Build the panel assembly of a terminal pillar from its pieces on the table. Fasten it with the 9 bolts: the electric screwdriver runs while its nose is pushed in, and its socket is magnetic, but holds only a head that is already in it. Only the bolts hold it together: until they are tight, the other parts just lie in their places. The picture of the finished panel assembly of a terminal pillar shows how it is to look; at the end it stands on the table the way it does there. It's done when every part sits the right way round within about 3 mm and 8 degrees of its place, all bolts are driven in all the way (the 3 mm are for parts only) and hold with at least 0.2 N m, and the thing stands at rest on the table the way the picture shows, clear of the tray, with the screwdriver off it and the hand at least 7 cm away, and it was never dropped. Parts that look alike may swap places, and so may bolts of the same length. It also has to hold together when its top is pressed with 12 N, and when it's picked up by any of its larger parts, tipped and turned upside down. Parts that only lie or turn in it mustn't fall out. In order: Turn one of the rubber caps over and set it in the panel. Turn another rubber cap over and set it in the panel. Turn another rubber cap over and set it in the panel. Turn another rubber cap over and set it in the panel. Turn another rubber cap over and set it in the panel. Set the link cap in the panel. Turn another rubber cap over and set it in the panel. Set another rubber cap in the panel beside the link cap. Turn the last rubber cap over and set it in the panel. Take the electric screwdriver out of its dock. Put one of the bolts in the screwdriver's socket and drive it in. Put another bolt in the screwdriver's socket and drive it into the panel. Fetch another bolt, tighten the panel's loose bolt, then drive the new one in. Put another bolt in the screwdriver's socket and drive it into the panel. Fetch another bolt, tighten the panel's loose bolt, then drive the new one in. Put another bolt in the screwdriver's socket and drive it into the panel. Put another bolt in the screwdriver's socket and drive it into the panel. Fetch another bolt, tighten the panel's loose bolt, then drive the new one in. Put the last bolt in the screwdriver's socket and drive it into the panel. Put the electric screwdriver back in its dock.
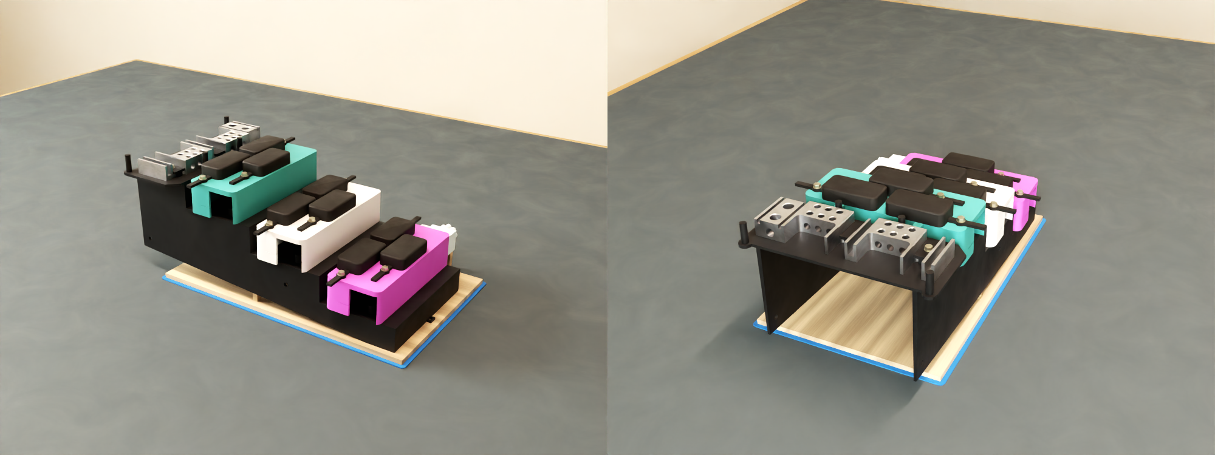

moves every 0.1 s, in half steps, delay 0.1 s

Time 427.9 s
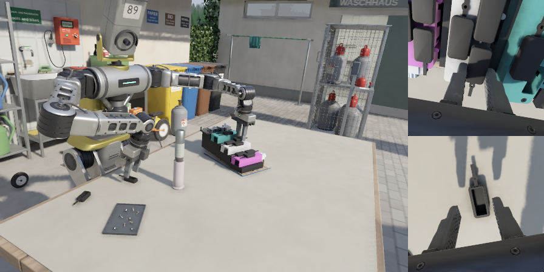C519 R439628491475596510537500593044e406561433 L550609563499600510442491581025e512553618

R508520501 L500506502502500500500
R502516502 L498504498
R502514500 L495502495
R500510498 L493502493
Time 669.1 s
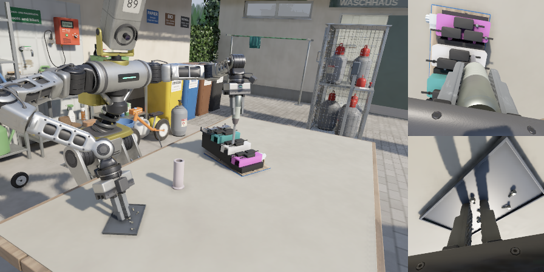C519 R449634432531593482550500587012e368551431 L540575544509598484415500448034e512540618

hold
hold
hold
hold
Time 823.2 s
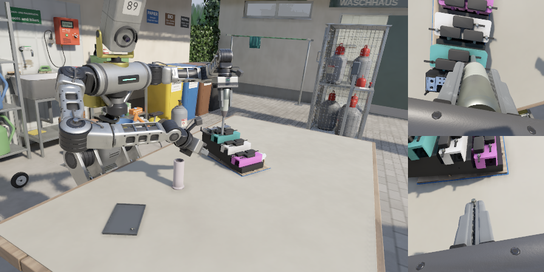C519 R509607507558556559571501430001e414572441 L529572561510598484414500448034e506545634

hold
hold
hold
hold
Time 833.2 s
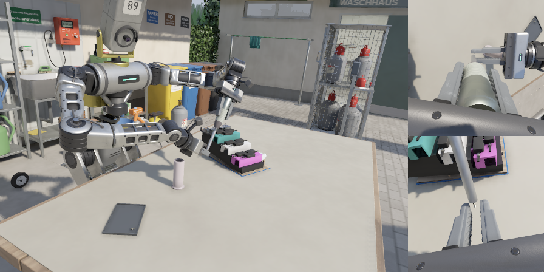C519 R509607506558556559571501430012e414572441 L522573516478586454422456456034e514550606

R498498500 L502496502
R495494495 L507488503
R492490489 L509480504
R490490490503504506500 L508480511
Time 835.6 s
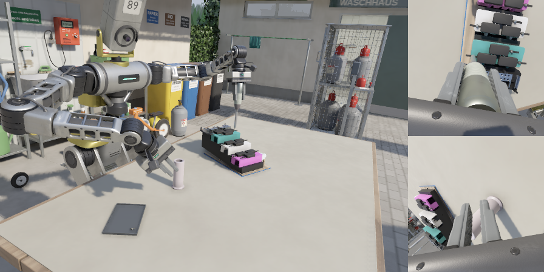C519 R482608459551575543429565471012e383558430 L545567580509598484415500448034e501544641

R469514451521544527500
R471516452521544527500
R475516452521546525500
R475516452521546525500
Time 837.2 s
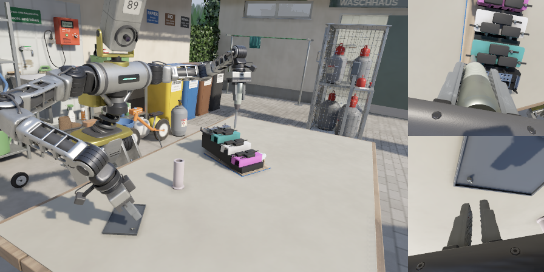C519 R461625422543586526448500586012e373556430 L545567580509598484415499448034e501544641

R500502500500500500500
hold
hold
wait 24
R500502500500498502495
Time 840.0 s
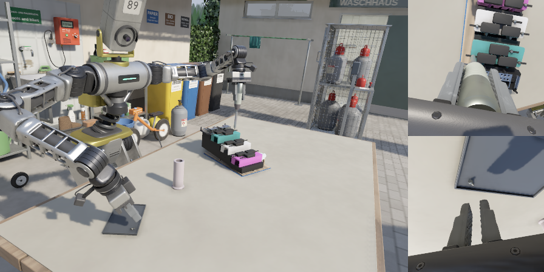C519 R461625421543586526449500586012e373556430 L545567580509598484415499448034e501544641

R498510500497486505500 L498500502
R498520502493474507495 L496502503
R498524502494468509500 L496502501
R496524503496470509500
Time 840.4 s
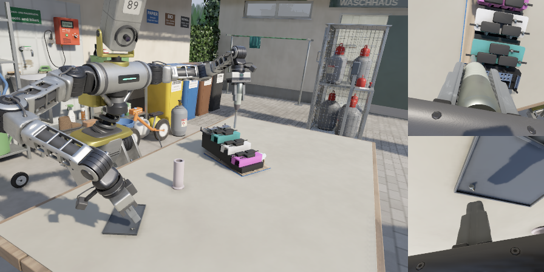C519 R461628422536589529438500578000e376557430 L545568581509598484415499448034e501544642

R496518501497482505500 L500500500
R498512500 L500500500
R500508500 L500500500
R500508500 L500500500
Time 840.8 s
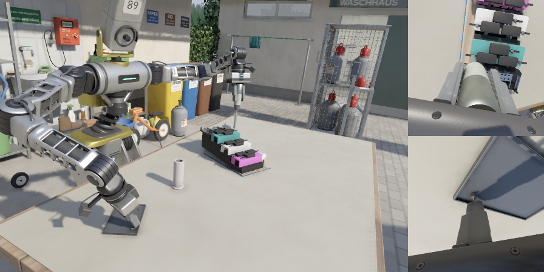C519 R461632422530590531429499571000e380559430 L545568581509598484415499448034e501544642

R496506501 L500502500
R494502499 L498502500
R490500500 L498502500
R490500500 L500500500
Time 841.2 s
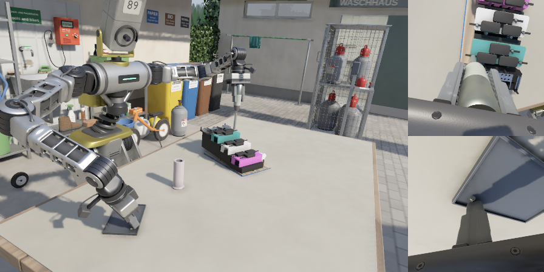C519 R460633422530590531429499571000e380559430 L545569581509598484415499448034e501544642

R492502499
R492502499 L500498500
R489500498
R489500498
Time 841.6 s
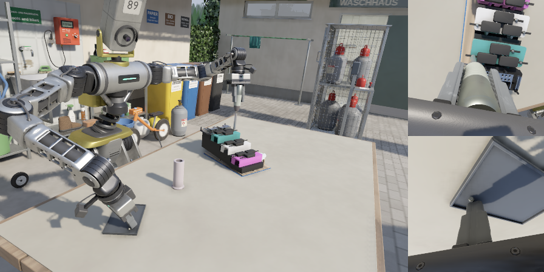C519 R458632422530590531429499571000e378559430 L545569581509598484415499448034e501544642

R494496499 L500498500
R496492499
R498490498
R500490500500500500514
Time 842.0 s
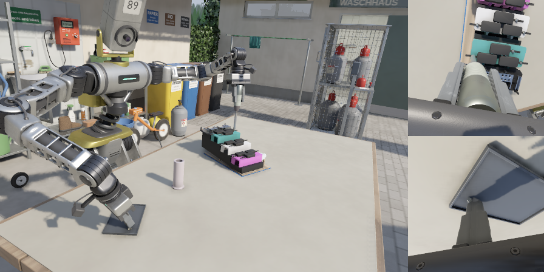C519 R456631421530590531429499571000e377558430 L545569581509598484415499448034e501544642

R502490502498500502506
R502490502496500503503
R502486502495500505500
R500482500495500505504
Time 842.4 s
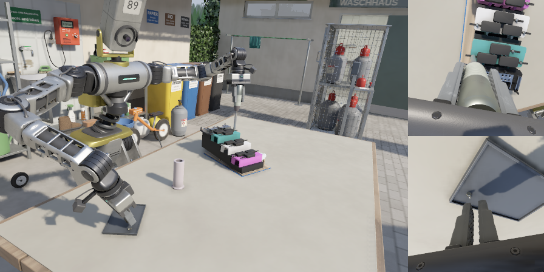C519 R457629422528591529429500571008e377558430 L545569581509598484415499448034e501544642

R502482500495500505500e504486497
R500488500
R502492502498500502500
R500498500
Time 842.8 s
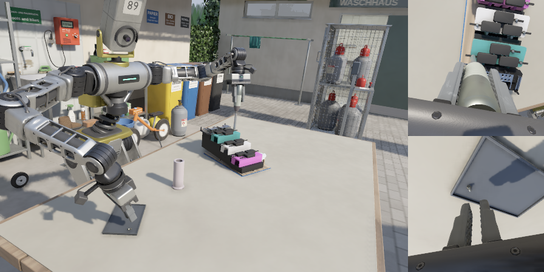C519 R457626422526593526430499571012e377555430 L545569581509598484415499448034e501544642

hold
hold
hold
hold
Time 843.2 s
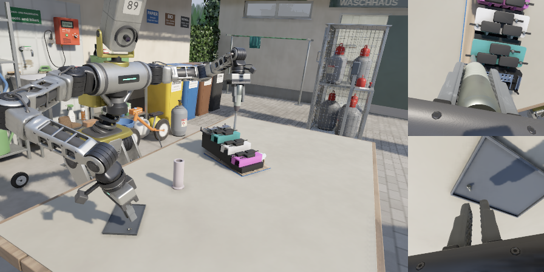C519 R457626422525593526429499571012e377555430 L545569581509598484415499448034e501544642

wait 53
R500502500500502498500 L500500500
R500504500501508496500 L498506500
R502510498505514493500 L498510500
R506514497508520490500 L500512500
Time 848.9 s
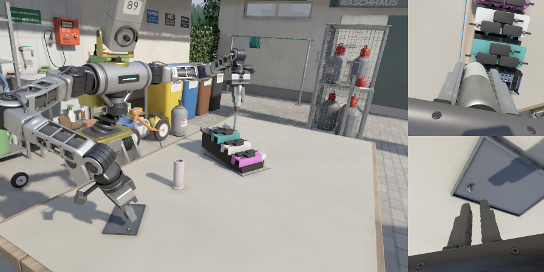C519 R457626422528592526432500574012e377555430 L545570581509598484415500448034e501545642

R506518497508526488500 L502516502
R506518497508526488500 L502518502
R506514497508522488500 L502516502
R506512497507514493500 L502516502
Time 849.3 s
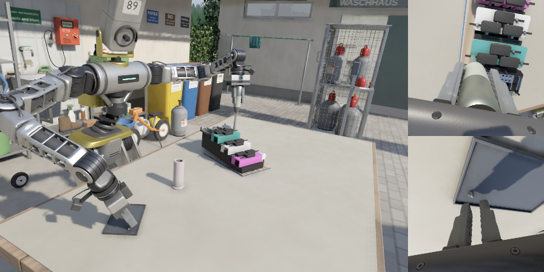C519 R458630421541588525447500585012e373557430 L545571581509598484415499448034e500545643

R502512500504506497500
R502510500
R500508500
R502506500
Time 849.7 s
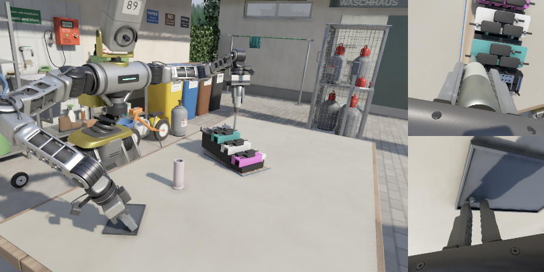C519 R459633421544586525451500587012e372558431 L545571581509598484415499448034e500545643

R502504502
R502502502
hold
hold
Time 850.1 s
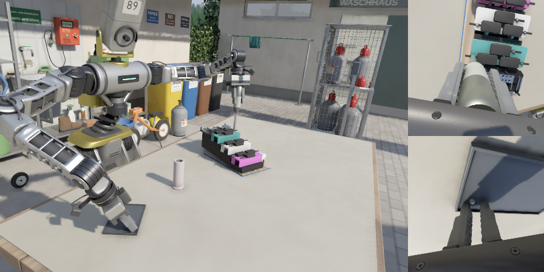C519 R459633421544586525451500587012e373558431 L545571581509598484415499448034e500545643

hold
hold
hold
hold
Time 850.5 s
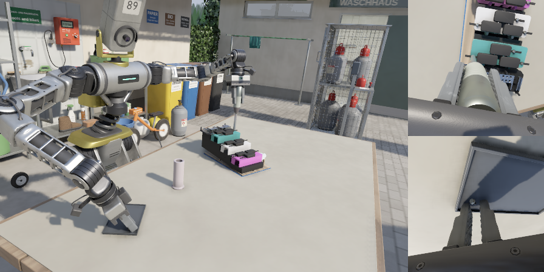C519 R459633421544586525451500587012e373558431 L545571581509598484415499448034e500545643

hold
hold
hold
hold
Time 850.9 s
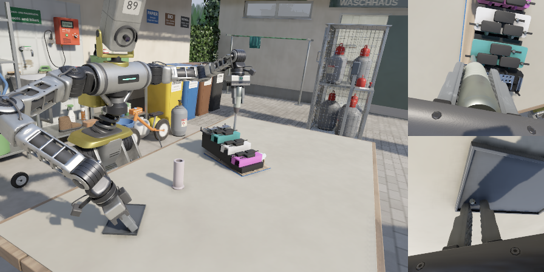C519 R459633421544586525451500587012e373558431 L545571581509598484415499448034e500545643

hold
hold
hold
hold
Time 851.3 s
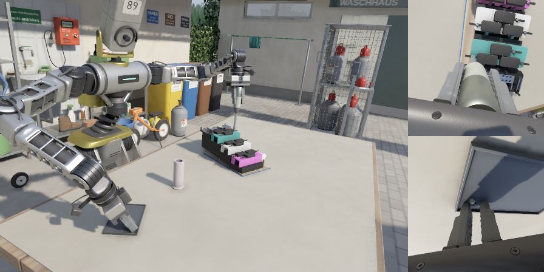C519 R459633421544586525451500587012e373558431 L545571581509598484415499448034e500545643

hold
hold
hold
hold
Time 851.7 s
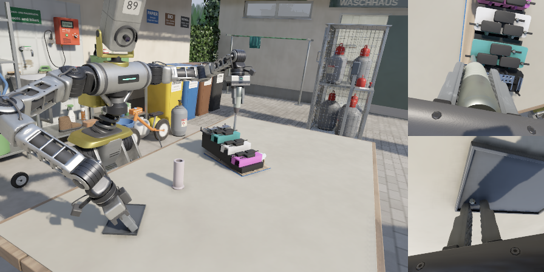C519 R459633421544586525451500587012e373558431 L545571581509598484415499448034e500545643

hold
hold
hold
hold
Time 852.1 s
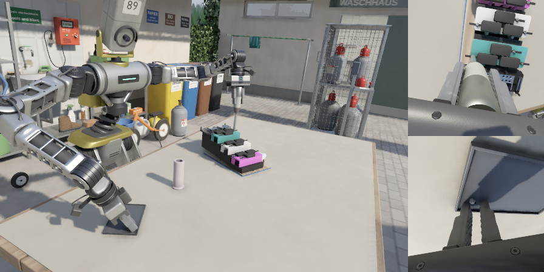C519 R459633421544586525451500587012e373558431 L545571581509598484415499448034e500545643

hold
hold
hold
hold
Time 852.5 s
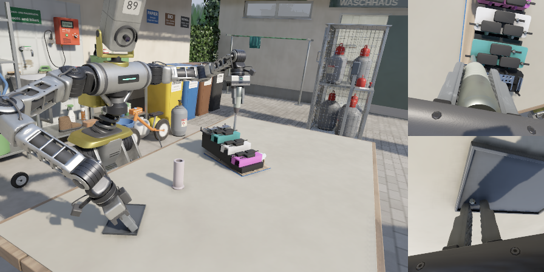C519 R459633421544586525451500587012e373558431 L545571581509598484415499448034e500545643

hold
hold
hold
hold
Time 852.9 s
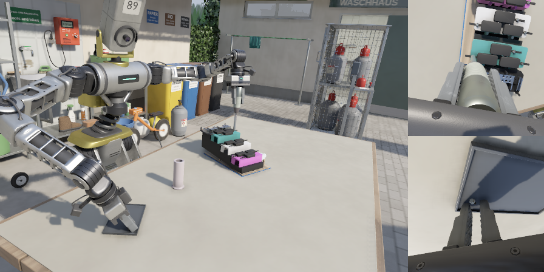C519 R459633421544586525451500587012e373558431 L545571581509598484415499448034e500545643

hold
hold
hold
hold
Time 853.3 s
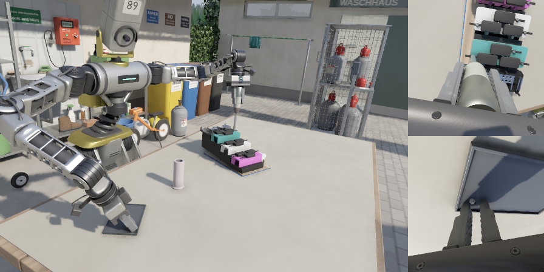C519 R459633421544586525451500587012e373558431 L545571581509598484415499448034e500545643

hold
hold
hold
hold
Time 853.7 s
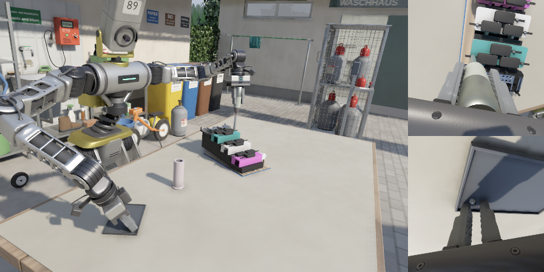C519 R459633421544586525451500587012e373558431 L545571581509598484415499448034e500545643

hold
hold
hold
hold
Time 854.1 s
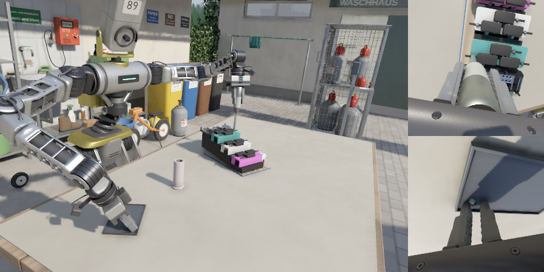C519 R459633421544586525451500587012e373558431 L545571581509598484415499448034e500545643

hold
hold
hold
hold
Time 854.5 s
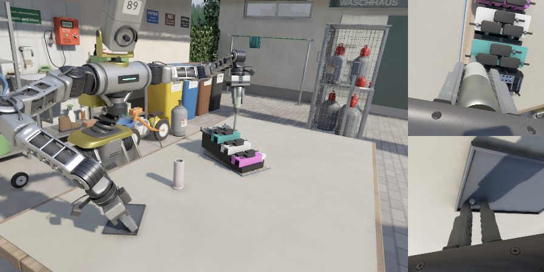C519 R459633421544586525451500587012e373558431 L545571581509598484415499448034e500545643

hold
hold
hold
hold
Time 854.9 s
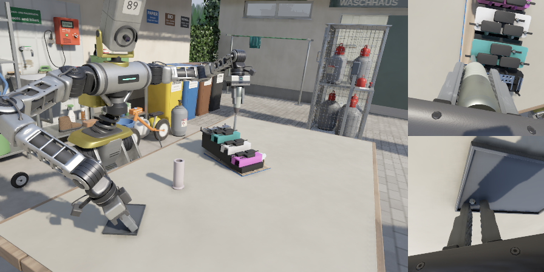C519 R459633421544586525451500587012e373558431 L545571581509598484415499448034e500545643

hold
hold
hold
hold
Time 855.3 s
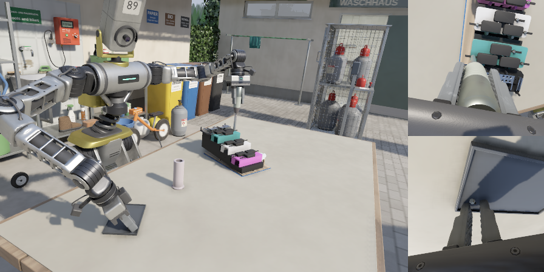C519 R459633421544586525451500587012e373558431 L545571581509598484415499448034e500545643

hold
hold
hold
hold
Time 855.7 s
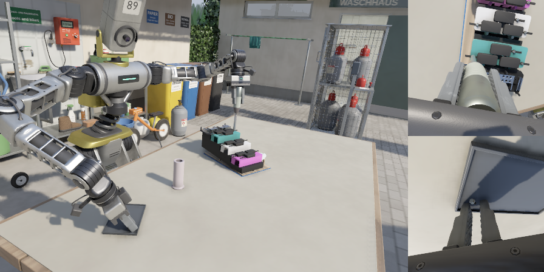C519 R459633421544586525451500587012e373558431 L545571581509598484415499448034e500545643

hold
hold
hold
hold
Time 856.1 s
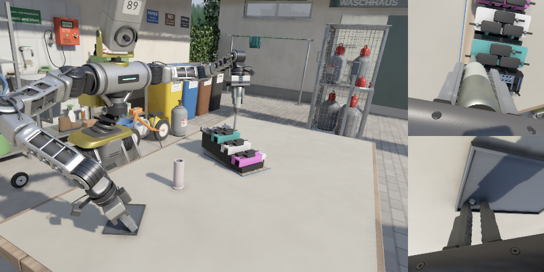C519 R459633421544586525451500587012e373558431 L545571581509598484415499448034e500545643

hold
hold
hold
hold
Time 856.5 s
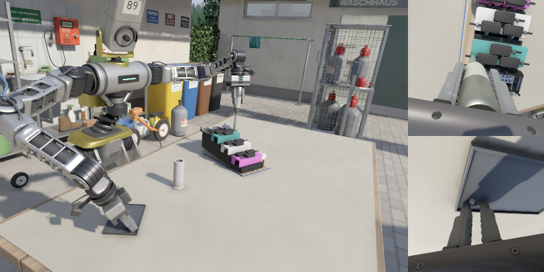C519 R459633421544586525451500587012e373558431 L545571581509598484415499448034e500545643

hold
hold
hold
hold
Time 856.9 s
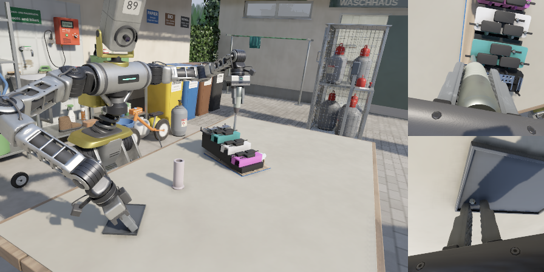C519 R459633421544586525451500587012e373558431 L545571581509598484415499448034e500545643

hold
hold
hold
hold
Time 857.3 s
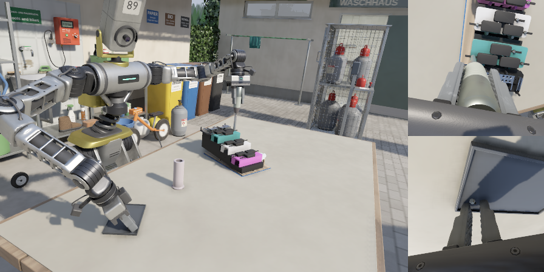C519 R459633421544586525451500587012e373558431 L545571581509598484415499448034e500545643

hold
hold
L502508500
L500498500
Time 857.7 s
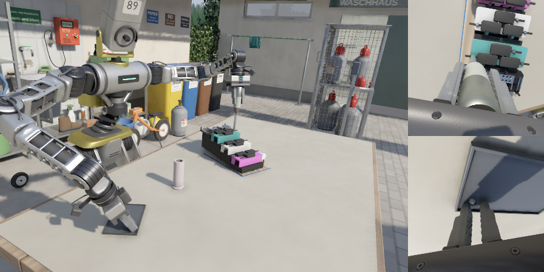C519 R459633421544586525451500587012e373558431 L545571581509598484415499448034e500545643

L500488502
L500482502
R500502500500500500495 L498474500
L497478496
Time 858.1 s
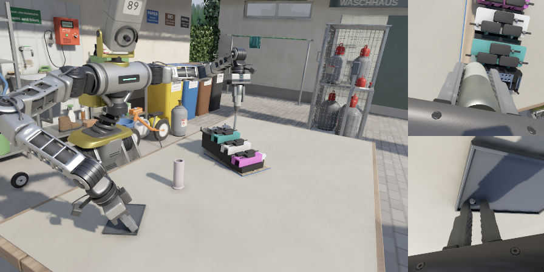C519 R459633421544586525451500587011e373558431 L545569581509598484415499448034e501545642

L496486491
L494488477496500503500
L487486462493500507500
L478488445492500510500
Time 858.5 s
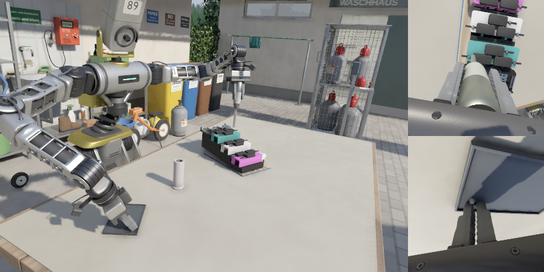C519 R459633421544586525451500587005e373558431 L544565577507598483415497448034e502544640

L471490430490500512500
R498500500 L468494414486500513500
R496500499 L469498406484500515500
R493498497498500502500 L467502406484500515500
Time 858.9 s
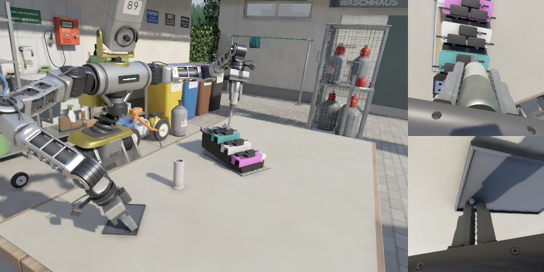C519 R459633421544586525451500587005e373558431 L538564561498596474416485449034e506544632

R493500497497500507500 L467502408486500515500
R495502497493500516500 L469500410486500515500e517502450
R495504497488500523500 L473500407484500515500
R495502497484500525500 L475502409486500513500
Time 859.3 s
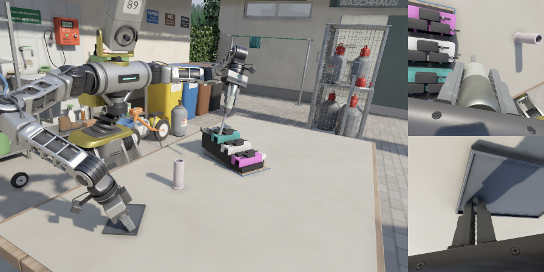C519 R457633420536591522451499587005e374557430 L531564540487592464418469451034e511545621

R494502499484500525500 L475504417488500512500
R496502499486500525500 L476506435490500510500
R495502497486500525500 L479510453491500508500
R493502497484500525500 L486510470
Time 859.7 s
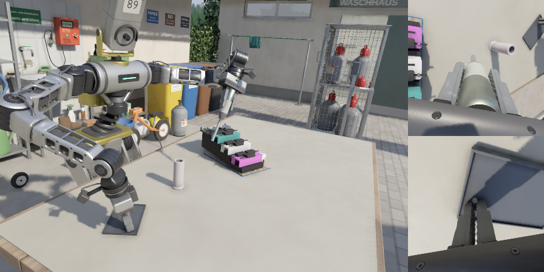C519 R456634420518598511451499587005e379556430 L525566523479587456421458454034e513547610

R493504497488500523500 L493506483498500502500
R495504497492500514500
hold
hold
